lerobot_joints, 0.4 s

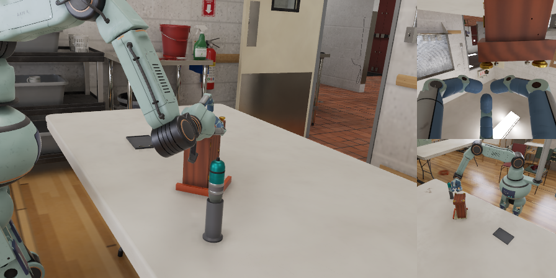R joints 55 65 81 86 95 153, 505 -313 237, 76 65 -2, -55 65 53, 14, tips 0 -15 132, 13 8 132, -13 7 133. Torso joints 321. Base. Camera -50 -1214 494, 50 81 -29, 86 -51 6
{"j1.pos": 55.2, "j2.pos": 65.3, "j3.pos": 80.7, "j4.pos": 86.0, "j5.pos": 94.7, "j6.pos": 152.9, "grip.pos": 10, "thumb_x.pos": 0.0, "thumb_y.pos": -15.3, "thumb_z.pos": 132.5, "index_x.pos": 12.9, "index_y.pos": 7.7, "index_z.pos": 132.4, "middle_x.pos": -13.2, "middle_y.pos": 7.4, "middle_z.pos": 132.5, "t1.pos": 320.5, "forward.pos": 0.0, "left.pos": 0.0, "turn_left.pos": 0.0}

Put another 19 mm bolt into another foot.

{"j1.pos": 55.7, "j2.pos": 63.6, "j3.pos": 82.3, "j4.pos": 84.4, "j5.pos": 94.6, "j6.pos": 153.1, "grip.pos": 10, "thumb_x.pos": 0.0, "thumb_y.pos": -15.4, "thumb_z.pos": 132.5, "index_x.pos": 13.0, "index_y.pos": 7.7, "index_z.pos": 132.3, "middle_x.pos": -13.3, "middle_y.pos": 7.4, "middle_z.pos": 132.5, "t1.pos": 320.6, "forward.pos": 0.0, "left.pos": 0.1, "turn_left.pos": 0.0}
